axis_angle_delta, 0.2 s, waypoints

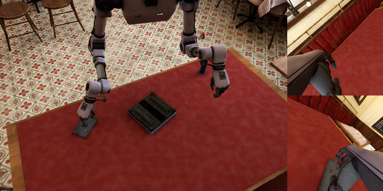R 360 -415 71, 0 0 -100, 74 -67 0, 24, tips 15 20 108, 23 73 110, 5 43 74, -11 40 66, -27 38 59. L 441 289 272, 0 -1 -100, -100 0 0, 16, tips 15 -25 108, 23 -68 109, 5 -43 74, -11 -40 66, -27 -37 59. Base. Camera 1144 -238 1205, -63 12 -77, 19 98 0

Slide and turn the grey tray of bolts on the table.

right position: 1.1 1.6 -2.0; rotation: 0.07 -0.19 0.98 0.4; gripper: 2.4; thumb: 0.0 0.0 0.0; index: 0.0 0.0 0.0; middle: 0.0 0.0 0.0; ring: 0.0 0.0 0.0; little: 0.0 0.0 -0.1
left position: 0.0 0.0 0.0; rotation: -0.98 0.19 0.04 0.1; gripper: 1.6; thumb: 0.0 0.0 0.0; index: 0.0 0.0 0.0; middle: 0.0 0.0 0.0; ring: 0.0 0.0 0.0; little: 0.0 0.0 0.0
base: 0.0 0.0 0.0
